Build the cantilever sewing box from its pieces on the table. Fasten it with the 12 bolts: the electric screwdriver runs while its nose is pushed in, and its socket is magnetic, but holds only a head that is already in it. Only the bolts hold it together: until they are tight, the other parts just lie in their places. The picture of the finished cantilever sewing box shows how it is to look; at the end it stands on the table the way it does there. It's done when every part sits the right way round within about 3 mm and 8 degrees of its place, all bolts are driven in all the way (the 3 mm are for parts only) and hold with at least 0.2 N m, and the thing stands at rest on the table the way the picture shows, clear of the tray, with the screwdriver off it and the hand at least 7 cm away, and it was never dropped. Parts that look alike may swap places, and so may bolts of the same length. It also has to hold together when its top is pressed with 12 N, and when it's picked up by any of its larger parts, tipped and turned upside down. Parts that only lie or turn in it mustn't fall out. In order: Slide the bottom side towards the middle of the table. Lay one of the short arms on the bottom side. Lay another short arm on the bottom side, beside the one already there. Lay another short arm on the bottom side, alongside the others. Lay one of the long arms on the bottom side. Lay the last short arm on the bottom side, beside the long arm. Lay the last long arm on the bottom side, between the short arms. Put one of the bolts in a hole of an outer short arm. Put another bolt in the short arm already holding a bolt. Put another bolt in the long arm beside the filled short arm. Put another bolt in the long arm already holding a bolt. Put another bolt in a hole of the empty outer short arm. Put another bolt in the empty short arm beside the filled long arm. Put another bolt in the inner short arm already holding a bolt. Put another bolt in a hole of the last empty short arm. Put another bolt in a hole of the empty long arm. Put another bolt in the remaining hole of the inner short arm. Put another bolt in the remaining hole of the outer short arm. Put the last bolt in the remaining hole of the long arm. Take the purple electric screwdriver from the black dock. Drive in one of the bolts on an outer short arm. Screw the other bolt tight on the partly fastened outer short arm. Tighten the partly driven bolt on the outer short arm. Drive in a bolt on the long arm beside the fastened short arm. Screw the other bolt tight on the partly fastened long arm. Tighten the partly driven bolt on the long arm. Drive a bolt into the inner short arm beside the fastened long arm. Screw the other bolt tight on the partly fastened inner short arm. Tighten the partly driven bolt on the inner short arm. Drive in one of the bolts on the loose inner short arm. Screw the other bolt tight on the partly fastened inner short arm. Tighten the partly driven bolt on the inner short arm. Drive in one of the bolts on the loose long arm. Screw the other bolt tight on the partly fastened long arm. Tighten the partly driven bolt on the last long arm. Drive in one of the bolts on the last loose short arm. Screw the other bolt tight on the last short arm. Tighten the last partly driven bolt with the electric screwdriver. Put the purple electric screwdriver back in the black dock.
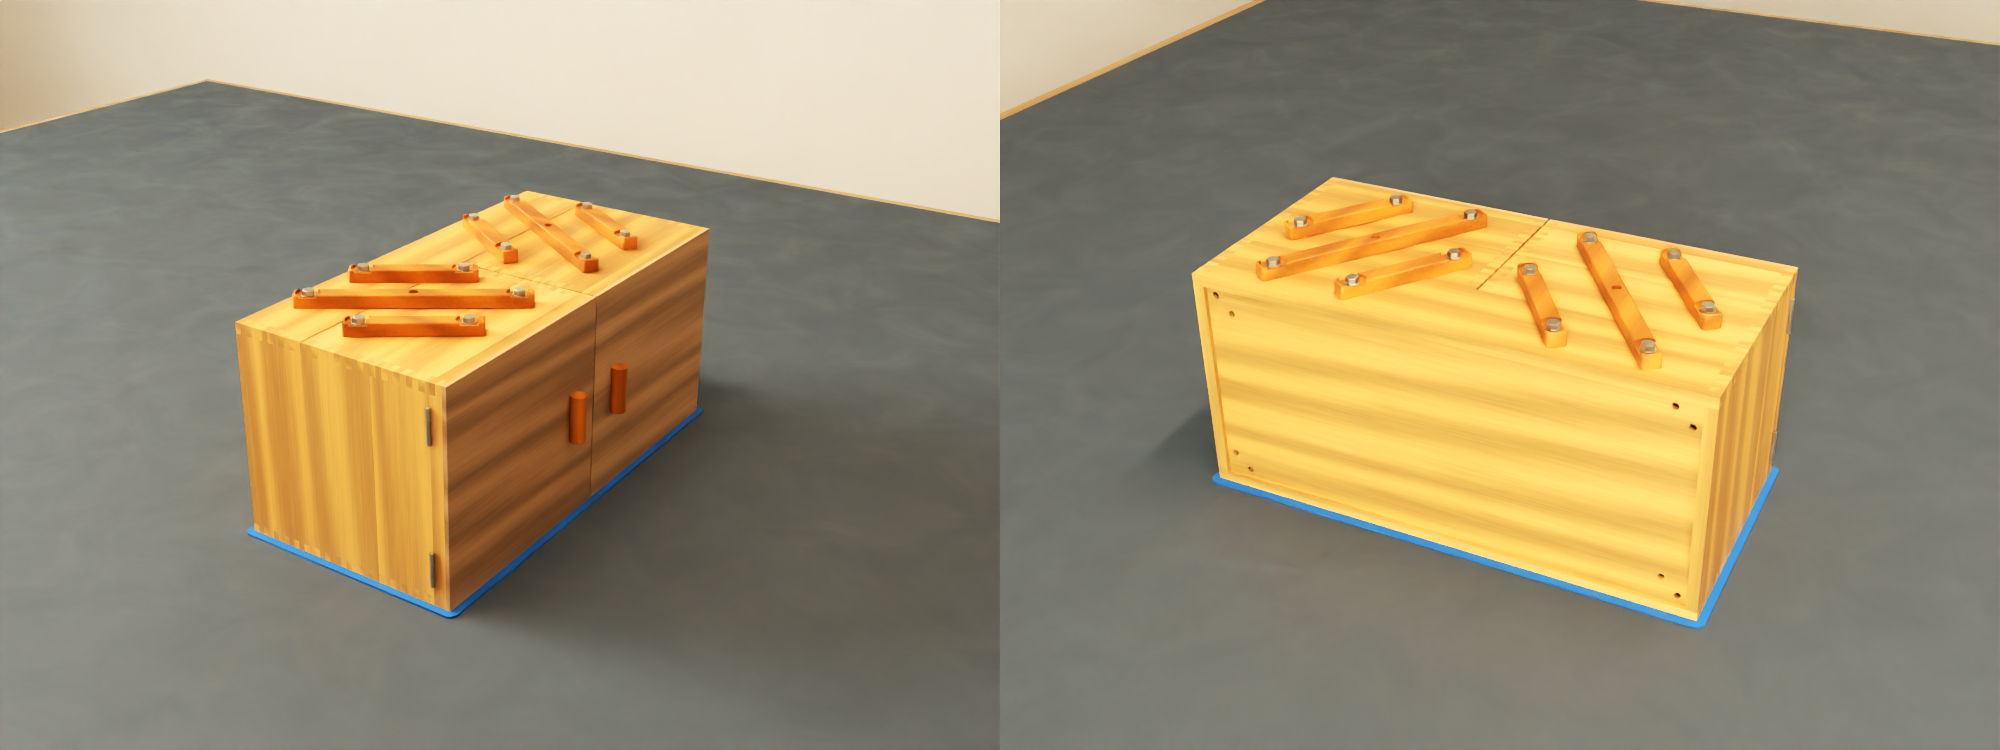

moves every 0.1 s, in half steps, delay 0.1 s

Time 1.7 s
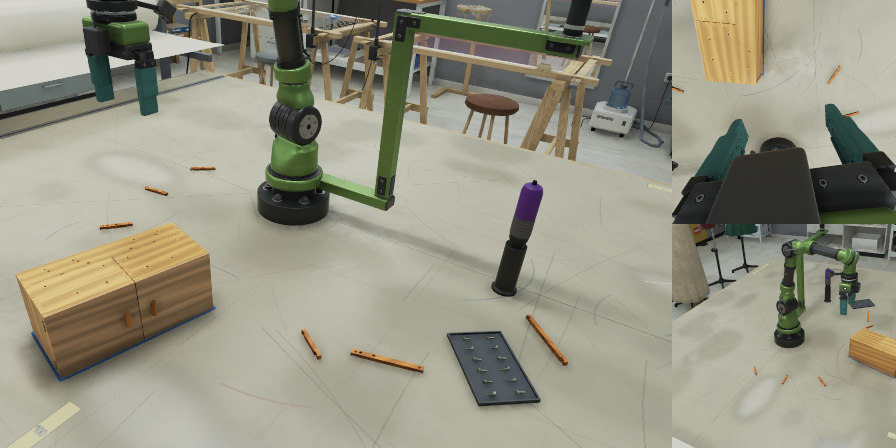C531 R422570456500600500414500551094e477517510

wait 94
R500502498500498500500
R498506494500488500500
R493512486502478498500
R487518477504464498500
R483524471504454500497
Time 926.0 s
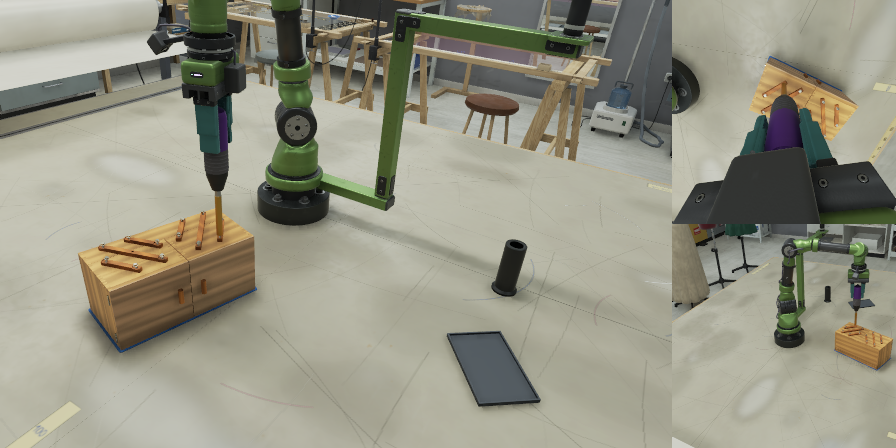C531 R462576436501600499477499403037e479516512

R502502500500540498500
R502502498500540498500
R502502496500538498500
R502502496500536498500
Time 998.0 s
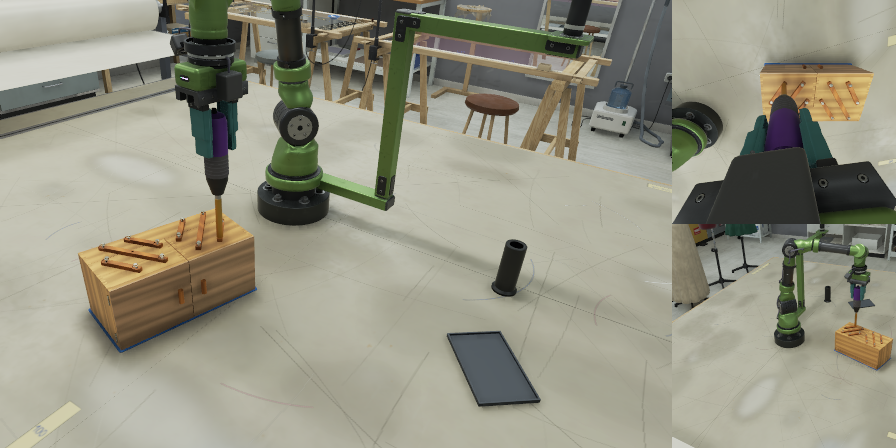C531 R462578435500600499441499419037e479516511

hold
hold
hold
hold
hold
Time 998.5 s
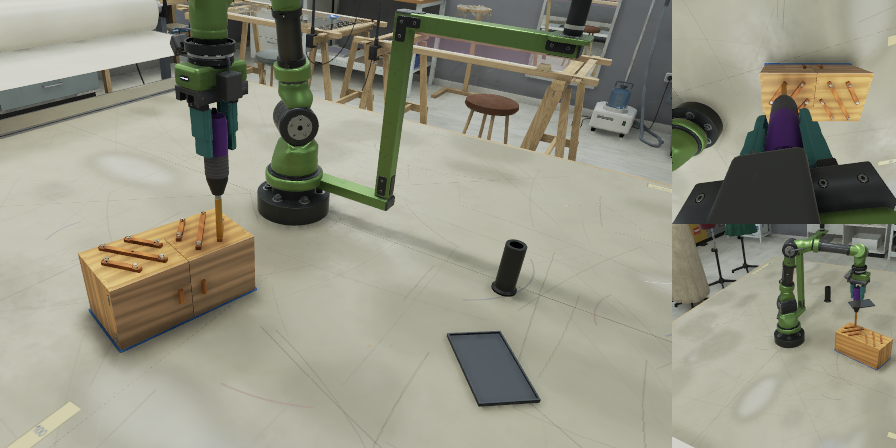C531 R462578435500600499441499419037e479516511

hold
hold
hold
hold
hold
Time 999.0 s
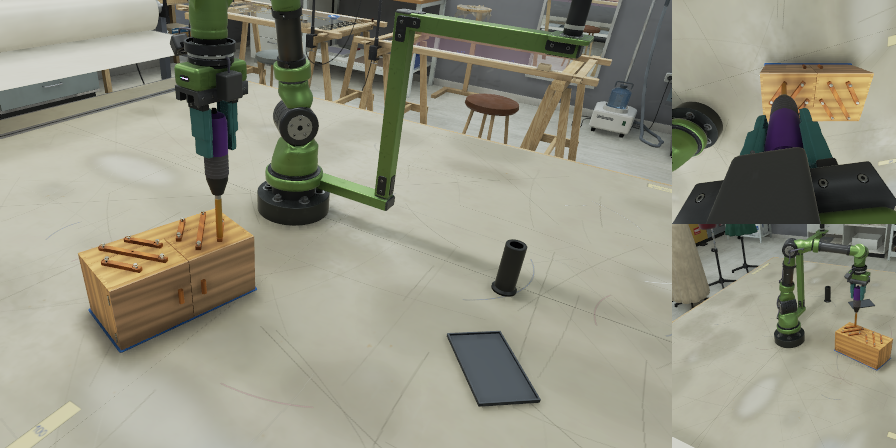C531 R462578435500600499441499419037e479516511

hold
hold
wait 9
R500506500
R500494500
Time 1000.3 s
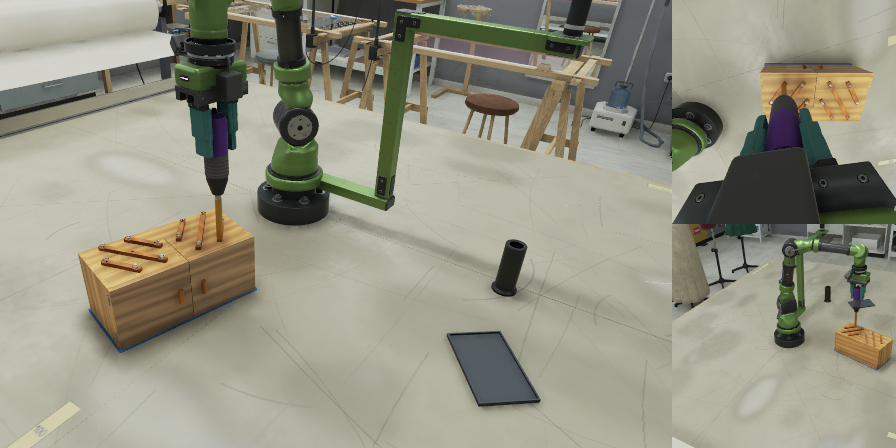C531 R462578435500600499441499419037e479516511

R500482498
R500476496
R489476481
R476484463
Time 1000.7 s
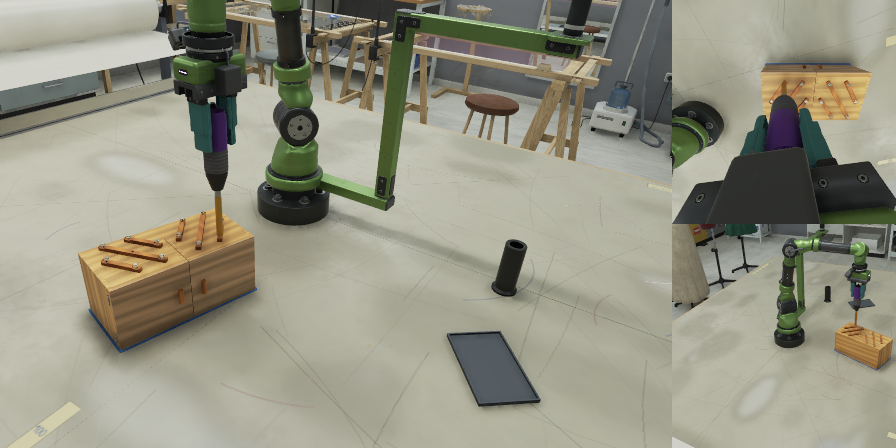C531 R462575435501600499441500419037e479516511

R472492459
R476494465
R485496481
hold
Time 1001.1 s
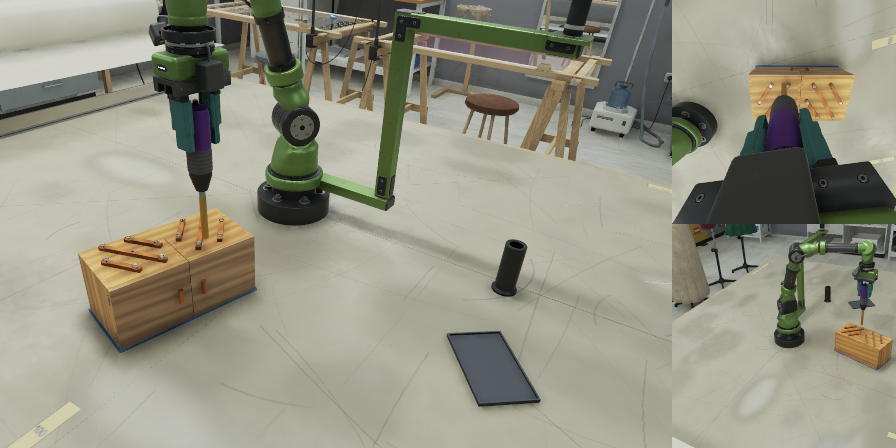C531 R457573427502600499441500419037e467520505

R500498498
hold
hold
hold
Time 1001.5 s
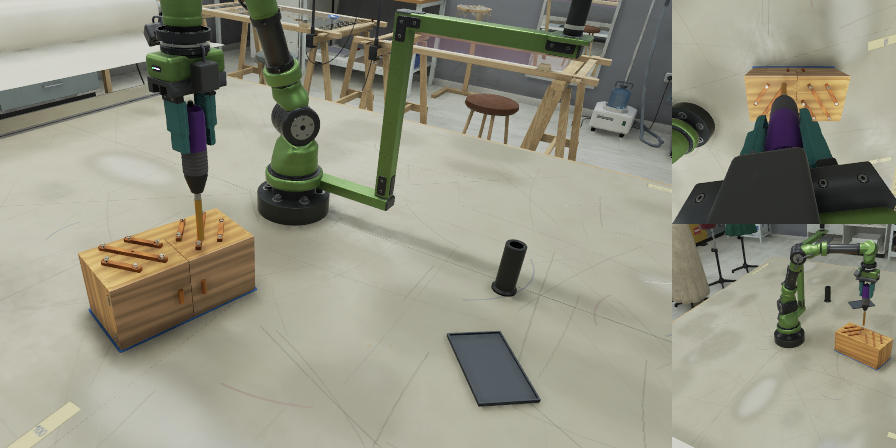C531 R456573426501600499441500419037e466520504

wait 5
R496500506
R491502512
R491504510
R496504506
R500504502
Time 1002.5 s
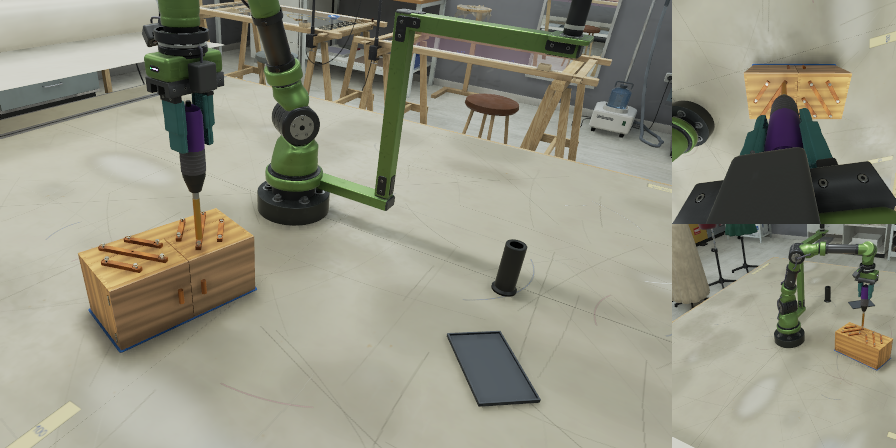C531 R455574428502600498441500419037e467519505

R500504500
R500502500
R502502500
hold
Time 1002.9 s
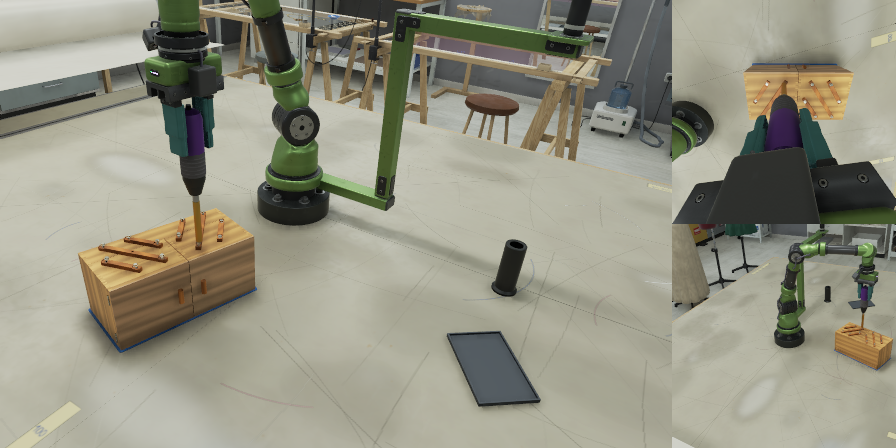C531 R455575428502600499441500419037e468519506

R500502500
hold
R498502500
R500500500500488500500
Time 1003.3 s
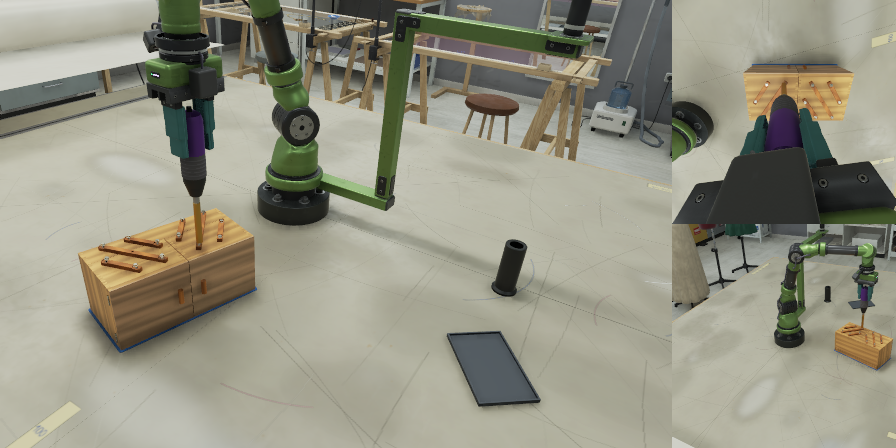C531 R455576428501600498441500419037e468519506

R500502500500472500500
R500502500500464500500
R500502500500462498500e486504503
R498502502498460498500
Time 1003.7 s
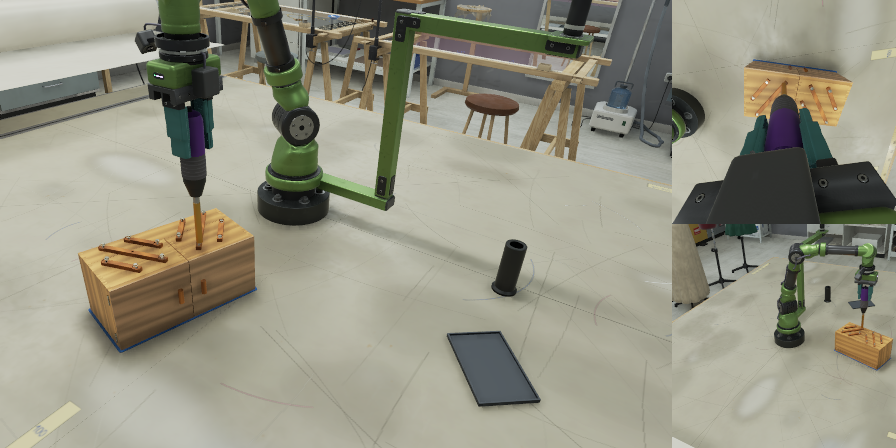C531 R455576428502600499455500411037e467520505

R498502502498460500500
R500502502500462500500
R500500500500462500500
R498500500500468500500
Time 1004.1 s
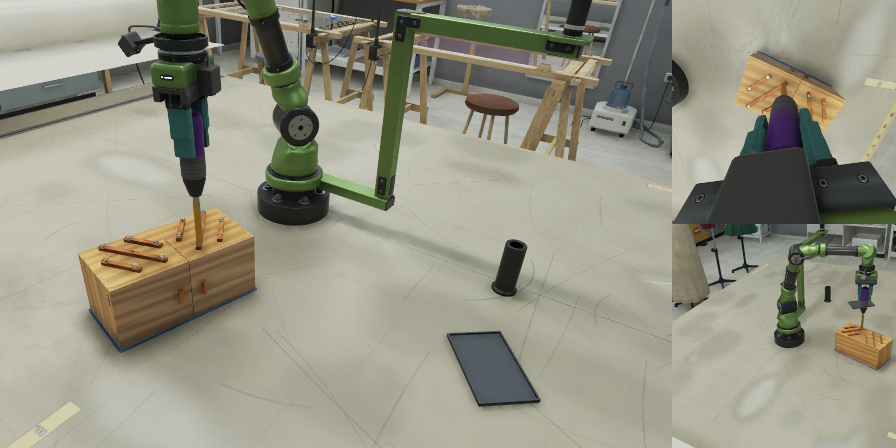C531 R455576429502600499483500401037e465520506

R498502500500478500500
R498502500500500500500
R500502500500522500500
R500502500500536500500
